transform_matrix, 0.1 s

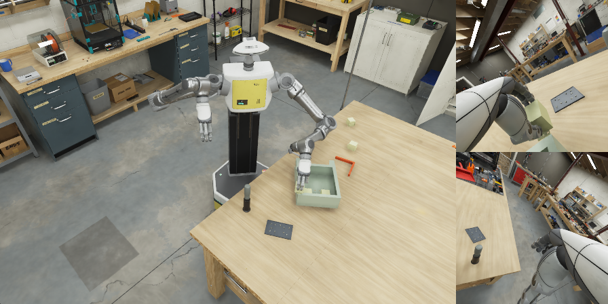R 576 -278 521, 0 0 -100, 100 0 0, 104, tips 9 -10 133, 25 112 135, 7 113 135, -11 113 131. L 693 215 181, 34 -8 -94, -91 24 -35, 43, tips 14 -21 134, 26 -79 135, 8 -80 136, -11 -47 60. Base. Camera 1860 -277 1554, -73 6 -68, 9 100 -1
right matrix: 0.000 1.000 -0.001 0.576 1.000 0.000 0.000 -0.278 0.000 -0.001 -1.000 0.521; gripper: 0.104; thumb: 0.009 -0.010 0.133; index: 0.025 0.112 0.135; middle: 0.007 0.113 0.135; ring: -0.011 0.113 0.131
left matrix: -0.252 -0.906 0.339 0.693 -0.968 0.240 -0.077 0.215 -0.012 -0.348 -0.938 0.181; gripper: 0.043; thumb: 0.014 -0.021 0.134; index: 0.026 -0.079 0.135; middle: 0.008 -0.080 0.136; ring: -0.011 -0.047 0.060
base: 0.000 0.000 0.000

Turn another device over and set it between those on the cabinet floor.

right matrix: 0.000 1.000 0.000 0.576 1.000 0.000 -0.002 -0.277 -0.002 0.000 -1.000 0.521
left matrix: -0.240 -0.912 0.334 0.677 -0.971 0.229 -0.073 0.264 -0.010 -0.342 -0.940 0.182; gripper: 0.028; thumb: 0.018 -0.063 0.119; index: 0.024 -0.058 0.130; middle: 0.006 -0.059 0.129
